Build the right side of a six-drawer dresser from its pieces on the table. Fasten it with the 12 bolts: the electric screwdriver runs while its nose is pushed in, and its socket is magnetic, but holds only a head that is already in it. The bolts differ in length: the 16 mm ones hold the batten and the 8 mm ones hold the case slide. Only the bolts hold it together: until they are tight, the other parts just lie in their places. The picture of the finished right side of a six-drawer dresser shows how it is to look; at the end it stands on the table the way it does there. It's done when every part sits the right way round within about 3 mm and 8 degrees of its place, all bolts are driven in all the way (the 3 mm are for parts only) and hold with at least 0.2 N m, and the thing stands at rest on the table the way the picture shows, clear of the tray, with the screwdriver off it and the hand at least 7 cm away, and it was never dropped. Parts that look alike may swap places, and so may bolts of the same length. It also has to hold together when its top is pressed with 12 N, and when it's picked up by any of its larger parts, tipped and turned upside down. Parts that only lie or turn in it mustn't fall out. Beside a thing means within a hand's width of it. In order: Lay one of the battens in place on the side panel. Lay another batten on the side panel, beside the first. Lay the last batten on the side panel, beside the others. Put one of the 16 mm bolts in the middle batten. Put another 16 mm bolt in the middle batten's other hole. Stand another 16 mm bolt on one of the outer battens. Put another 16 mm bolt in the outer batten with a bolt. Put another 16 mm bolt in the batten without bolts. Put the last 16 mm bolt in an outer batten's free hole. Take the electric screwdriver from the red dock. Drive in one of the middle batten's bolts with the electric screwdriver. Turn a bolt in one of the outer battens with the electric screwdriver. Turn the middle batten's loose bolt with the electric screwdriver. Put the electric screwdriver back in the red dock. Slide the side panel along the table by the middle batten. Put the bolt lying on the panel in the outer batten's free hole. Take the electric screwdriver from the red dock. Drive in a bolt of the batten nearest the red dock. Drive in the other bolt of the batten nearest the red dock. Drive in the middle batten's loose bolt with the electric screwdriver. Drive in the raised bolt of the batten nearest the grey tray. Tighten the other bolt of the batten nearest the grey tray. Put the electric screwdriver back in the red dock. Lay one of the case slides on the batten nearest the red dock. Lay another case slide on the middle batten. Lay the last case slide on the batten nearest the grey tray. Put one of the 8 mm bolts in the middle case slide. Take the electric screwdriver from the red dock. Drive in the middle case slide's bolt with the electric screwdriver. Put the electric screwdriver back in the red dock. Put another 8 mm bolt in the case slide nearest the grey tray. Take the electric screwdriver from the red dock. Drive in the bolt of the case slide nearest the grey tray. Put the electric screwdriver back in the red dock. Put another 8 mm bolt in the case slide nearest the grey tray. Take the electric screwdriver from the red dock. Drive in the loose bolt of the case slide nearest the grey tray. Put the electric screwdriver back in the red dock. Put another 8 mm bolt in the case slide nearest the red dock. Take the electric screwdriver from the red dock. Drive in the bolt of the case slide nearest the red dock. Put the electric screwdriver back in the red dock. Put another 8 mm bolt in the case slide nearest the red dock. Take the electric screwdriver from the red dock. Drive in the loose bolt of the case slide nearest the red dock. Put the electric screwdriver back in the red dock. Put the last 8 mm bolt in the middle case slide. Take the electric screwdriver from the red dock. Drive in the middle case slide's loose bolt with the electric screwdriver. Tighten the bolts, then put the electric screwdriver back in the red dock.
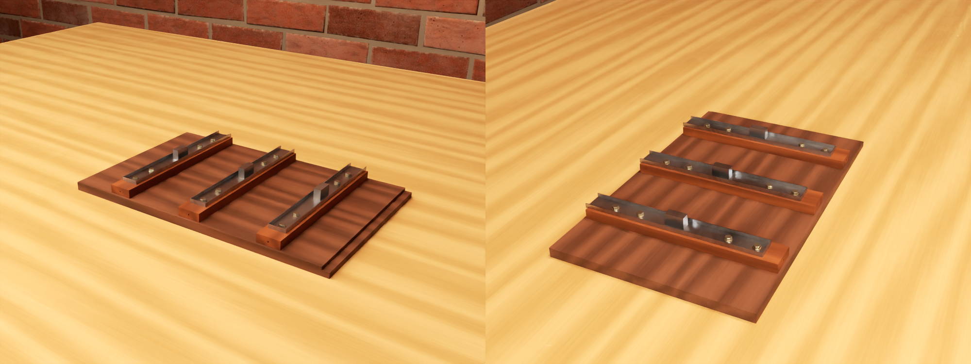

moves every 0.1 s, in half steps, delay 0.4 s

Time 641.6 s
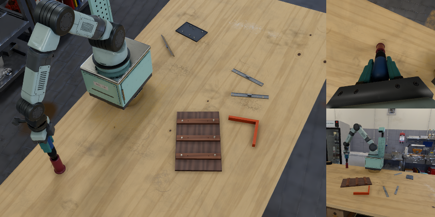C550 R370823480500600500500500600036e401702522

R543432498
R578462493
R606486491
R611498493
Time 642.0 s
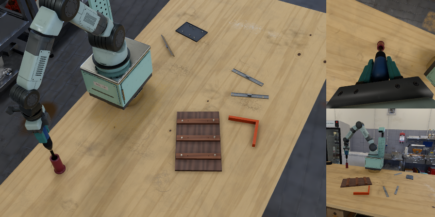C550 R371806479500600499500501600036e406694531

R615502496
R613504497
R614506499
R611508502
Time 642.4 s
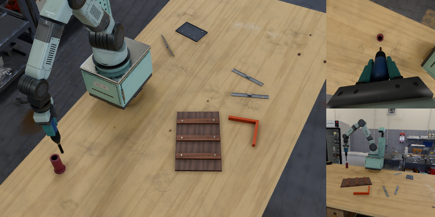C550 R384796478500600499500501600036e414689537

R614510503
R610512505
R611512507
R609514507
